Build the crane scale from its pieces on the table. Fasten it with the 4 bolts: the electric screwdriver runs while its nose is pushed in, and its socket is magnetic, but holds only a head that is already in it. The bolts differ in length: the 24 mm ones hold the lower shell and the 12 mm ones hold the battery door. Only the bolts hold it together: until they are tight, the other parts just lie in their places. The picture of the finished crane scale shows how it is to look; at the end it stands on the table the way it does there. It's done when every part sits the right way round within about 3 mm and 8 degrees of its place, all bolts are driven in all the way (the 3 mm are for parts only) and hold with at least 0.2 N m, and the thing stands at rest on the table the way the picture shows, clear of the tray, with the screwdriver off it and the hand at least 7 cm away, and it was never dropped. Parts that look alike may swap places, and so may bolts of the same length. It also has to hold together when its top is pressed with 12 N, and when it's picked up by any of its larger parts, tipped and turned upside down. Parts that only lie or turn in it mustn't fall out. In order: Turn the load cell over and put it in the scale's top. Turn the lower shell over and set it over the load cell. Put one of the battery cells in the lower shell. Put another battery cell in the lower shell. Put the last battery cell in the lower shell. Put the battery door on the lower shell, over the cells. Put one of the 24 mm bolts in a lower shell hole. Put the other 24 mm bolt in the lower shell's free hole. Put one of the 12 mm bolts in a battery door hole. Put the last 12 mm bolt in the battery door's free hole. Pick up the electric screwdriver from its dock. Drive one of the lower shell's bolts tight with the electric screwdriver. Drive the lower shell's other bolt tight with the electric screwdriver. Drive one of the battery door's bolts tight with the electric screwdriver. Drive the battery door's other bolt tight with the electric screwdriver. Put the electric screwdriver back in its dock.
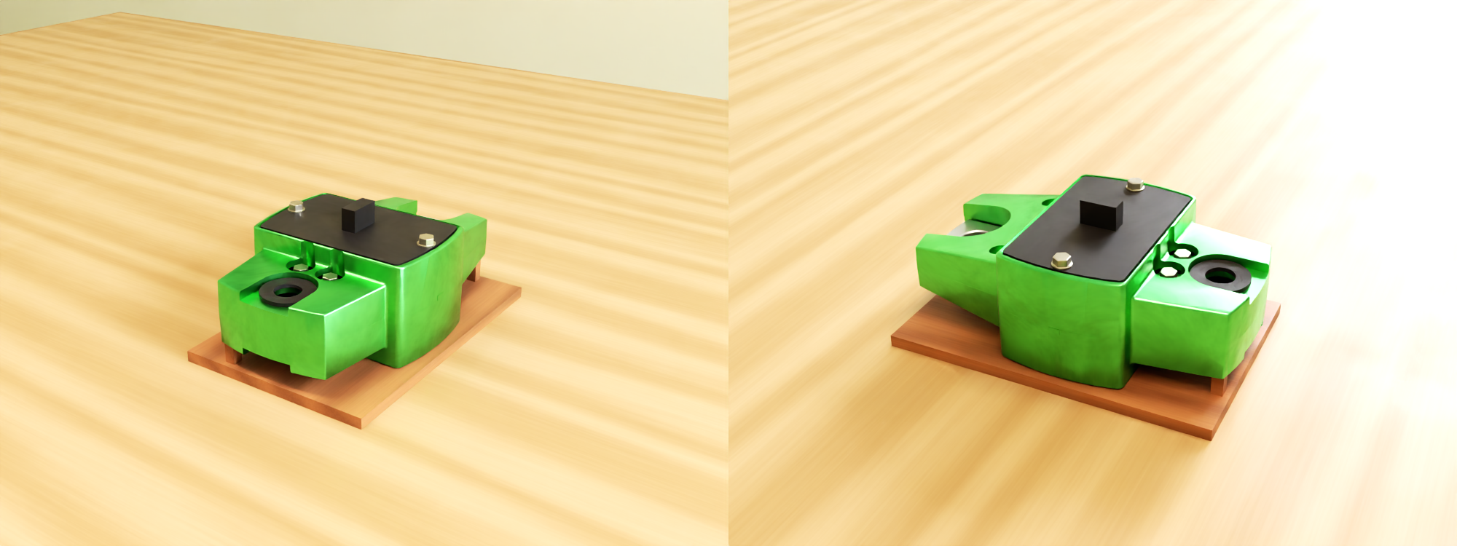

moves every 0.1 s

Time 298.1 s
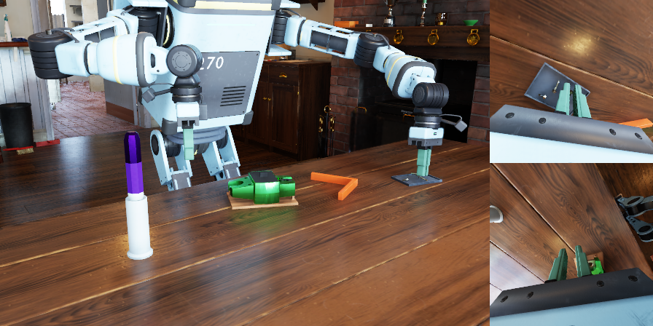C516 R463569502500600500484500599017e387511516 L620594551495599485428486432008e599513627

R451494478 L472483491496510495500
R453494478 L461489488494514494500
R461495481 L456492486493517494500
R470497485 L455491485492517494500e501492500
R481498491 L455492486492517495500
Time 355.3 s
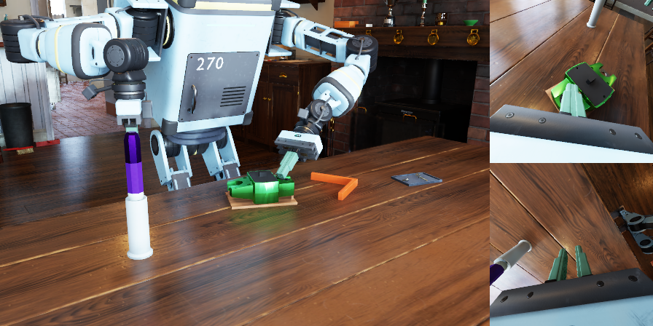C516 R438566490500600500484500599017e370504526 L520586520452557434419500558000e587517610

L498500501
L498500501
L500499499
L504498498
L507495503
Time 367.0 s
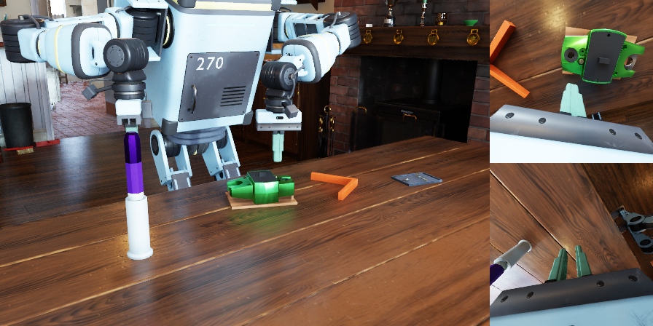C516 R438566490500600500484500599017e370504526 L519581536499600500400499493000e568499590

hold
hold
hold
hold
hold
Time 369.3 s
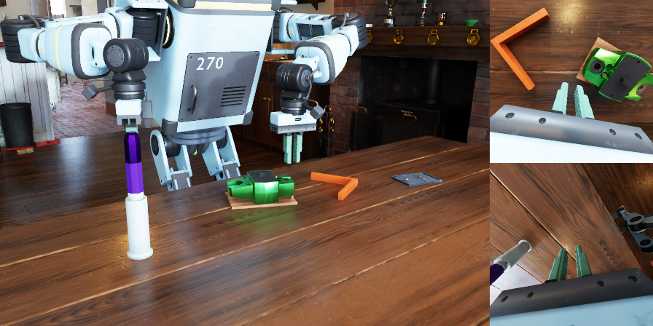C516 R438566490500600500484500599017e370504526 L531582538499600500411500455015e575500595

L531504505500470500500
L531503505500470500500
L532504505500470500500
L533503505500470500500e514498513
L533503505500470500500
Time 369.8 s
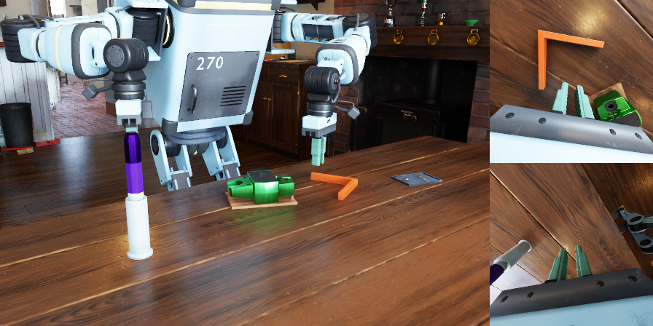C516 R438566490500600500484500599017e370504526 L548584541499600500450500414015e584500602

L532502504500470500500
L531503504501469500500
L530503503500469500500
L531503503500470500500e509500510
L532503503500470500500
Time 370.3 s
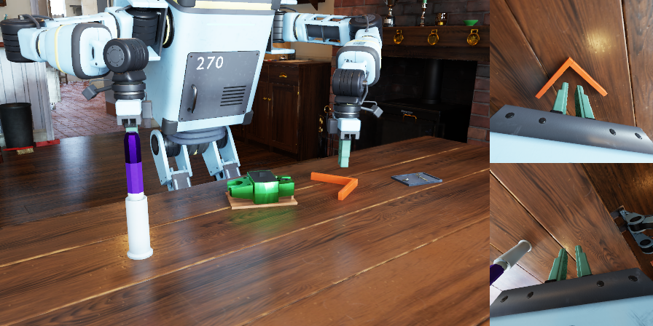C516 R438566490500600500484500599017e370504526 L565586542499600500506500400015e590500609

L532503504500470499500
L531503505500470499500
L531503504500470500500e506500508
L532503504500470500500
L532503505500470500500
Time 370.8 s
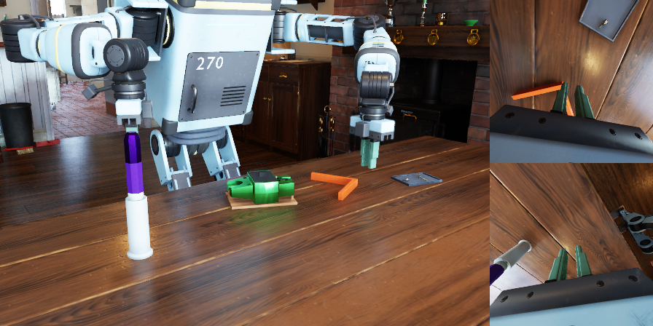C516 R438566490500600500484500599017e370504526 L583588544500600500559500419015e594501614

L532504505500469500500
L531504505500470500500
L531504505500470500500e503502505
L531503505500470500500
L531502504500470500500
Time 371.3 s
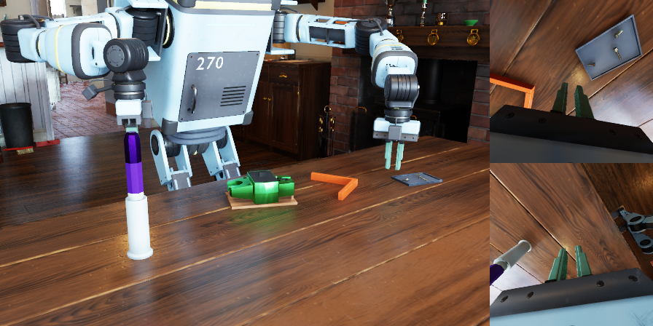C516 R438566490500600500484500599017e370504526 L600590547499600500594501466015e596503618

L531503505500470500500
L531504505500470500500
L531504504500470500500e498504497
L531504504500470499500
L528502503500473499500
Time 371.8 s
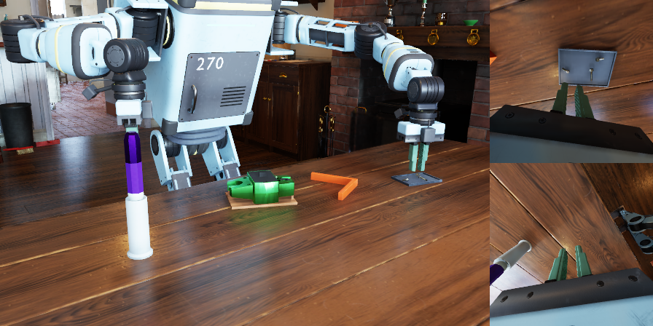C516 R438566490500600500484500599017e370504526 L616591549499600500599501517015e595507617

L523502503500478500500
L516501502500485500500
L510501502500491500500
L505500501
L502500500500499499500
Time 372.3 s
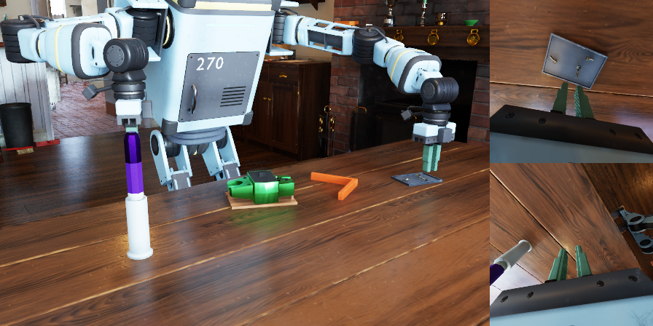C516 R438566490500600500484500599017e370504526 L625592551499600499588501547015e594510616

hold
hold
hold
hold
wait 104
L498502504
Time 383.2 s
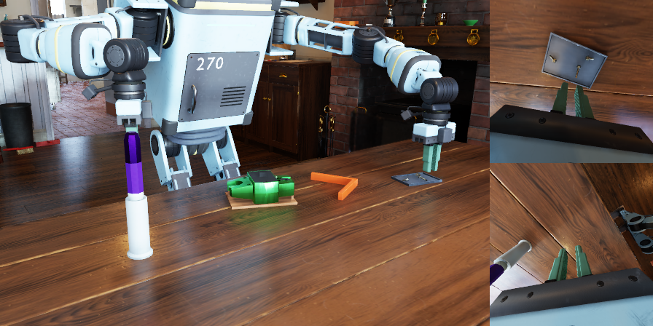C516 R438566490500600500484500599017e370504526 L625592551500600499588500547015e594510616

L496505511500499500500
L495508517
L494511521500498500500
L495513518
L496512511e503501507
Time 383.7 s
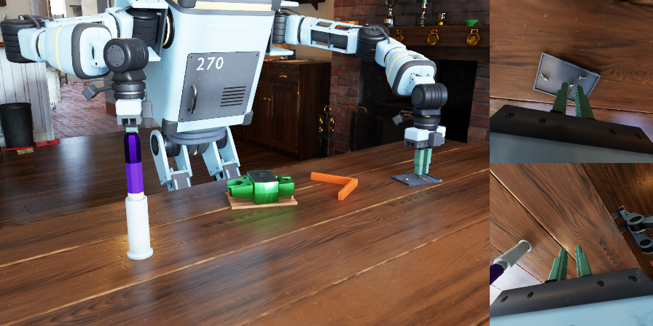C516 R438566490500600500484500599017e370504526 L623598559500600500587500549015e599509625

L498511505
L499510502
L500508501
L500503499
hold
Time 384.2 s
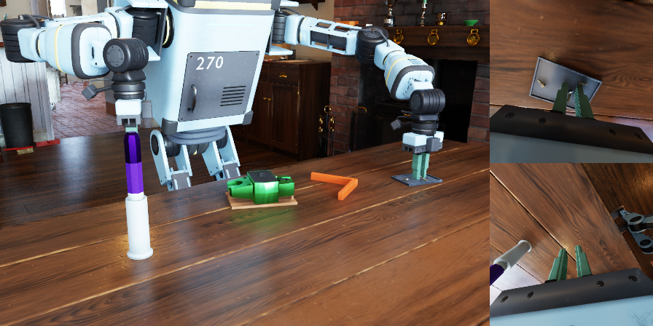C516 R437566490500600500484500599017e370504526 L622601560500600500587500549015e599510625

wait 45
L500502500500500500485
hold
hold
hold
L500500500
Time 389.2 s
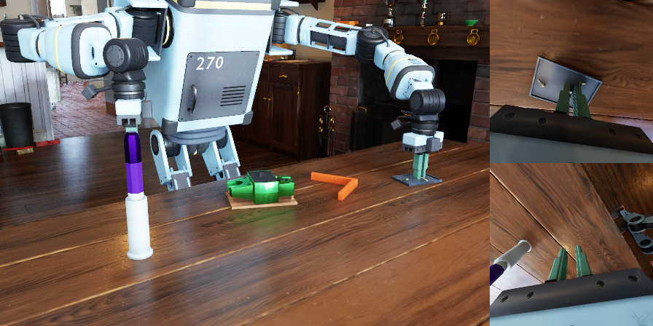C516 R437566490500600500484500599017e370504526 L622601560500600500587500549008e599510625

L500494500
L499486499500499500500
L493479498501497501500
L484478495503493502500
L470483490505486504500e495488487
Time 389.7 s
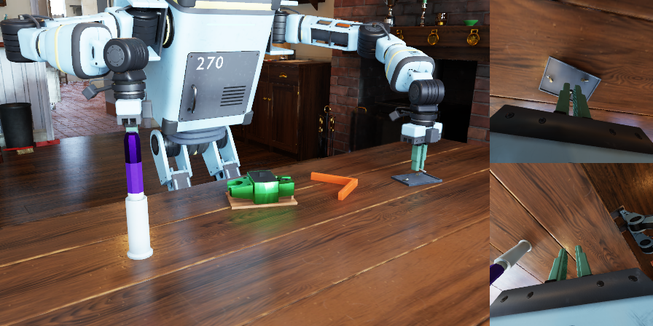C516 R438566490500600500484500599017e370504526 L620594560499600501585500552008e600505625

L458489485507481506500
L452492483508479507500
L450492483507479507500
L450491482506479508500e489498481
L451491482505478509500
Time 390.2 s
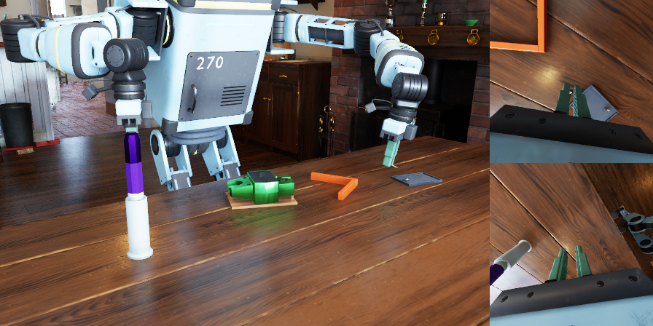C516 R438566490500600500484500599017e370504526 L593588550484598511558500581008e594503615

L452492482505478509500
L452491482504478509500
L452494481504478509500e490502489
L451494480502478510500
L451494479501478510500
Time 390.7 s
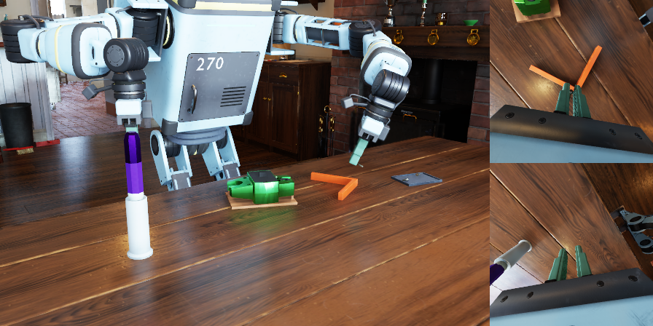C516 R438566490500600500484500599017e370504526 L567583540463593507520500598008e589505608

L451493479501478510500e494503494
L452492479500478510500
L453491479499479510500
L452492479498478510500e497500497
L452492479497478510500
